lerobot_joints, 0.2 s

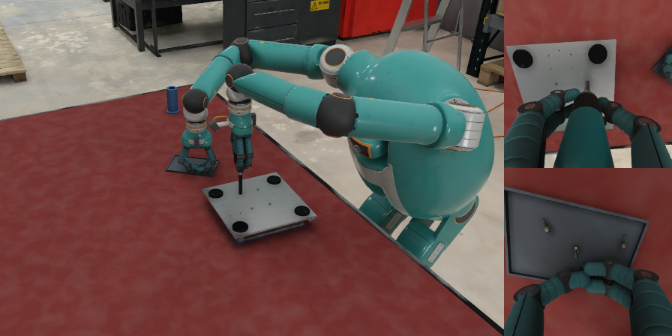R joints 81 80 -61 101 -94 80 65, 510 -333 3, -1 1 -100, -91 41 1, 0, tips 0 -6 128, 12 4 130, -12 3 129. L joints 130 22 -82 74 -76 88 -21, 481 -114 148, 0 1 -100, -17 -99 -1, 22, tips 0 20 145, 12 -19 146, -12 -20 146. Torso joints 374. Base. Camera 1090 1040 913, -42 -75 -52, -88 48 2
{"right_j1.pos": 81.4, "right_j2.pos": 80.0, "right_j3.pos": -60.5, "right_j4.pos": 100.8, "right_j5.pos": -93.5, "right_j6.pos": 80.4, "right_j7.pos": 64.8, "right_grip.pos": 0, "right_thumb_x.pos": 0.0, "right_thumb_y.pos": -6.3, "right_thumb_z.pos": 128.2, "right_index_x.pos": 11.5, "right_index_y.pos": 3.7, "right_index_z.pos": 129.6, "right_middle_x.pos": -11.5, "right_middle_y.pos": 3.1, "right_middle_z.pos": 129.2, "left_j1.pos": 130.3, "left_j2.pos": 22.4, "left_j3.pos": -82.0, "left_j4.pos": 74.2, "left_j5.pos": -75.9, "left_j6.pos": 88.1, "left_j7.pos": -20.6, "left_grip.pos": 17, "left_thumb_x.pos": 0.0, "left_thumb_y.pos": 19.8, "left_thumb_z.pos": 145.2, "left_index_x.pos": 11.5, "left_index_y.pos": -18.6, "left_index_z.pos": 145.8, "left_middle_x.pos": -11.5, "left_middle_y.pos": -19.9, "left_middle_z.pos": 145.9, "t1.pos": 373.8, "forward.pos": 0.0, "left.pos": 0.0, "turn_left.pos": 0.0}

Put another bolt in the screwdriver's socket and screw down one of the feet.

{"right_j1.pos": 82.1, "right_j2.pos": 80.6, "right_j3.pos": -60.0, "right_j4.pos": 101.1, "right_j5.pos": -92.8, "right_j6.pos": 81.4, "right_j7.pos": 64.7, "right_grip.pos": 0, "right_thumb_x.pos": 0.0, "right_thumb_y.pos": -4.9, "right_thumb_z.pos": 127.4, "right_index_x.pos": 11.5, "right_index_y.pos": 3.0, "right_index_z.pos": 128.5, "right_middle_x.pos": -11.5, "right_middle_y.pos": 2.2, "right_middle_z.pos": 128.7, "left_j1.pos": 129.9, "left_j2.pos": 22.3, "left_j3.pos": -82.2, "left_j4.pos": 74.2, "left_j5.pos": -76.1, "left_j6.pos": 87.8, "left_j7.pos": -20.7, "left_grip.pos": 6, "left_thumb_x.pos": 0.0, "left_thumb_y.pos": -12.8, "left_thumb_z.pos": 127.4, "left_index_x.pos": 11.5, "left_index_y.pos": 4.4, "left_index_z.pos": 135.9, "left_middle_x.pos": -11.5, "left_middle_y.pos": 7.3, "left_middle_z.pos": 133.1, "t1.pos": 373.6, "forward.pos": 0.1, "left.pos": -0.1, "turn_left.pos": 0.0}
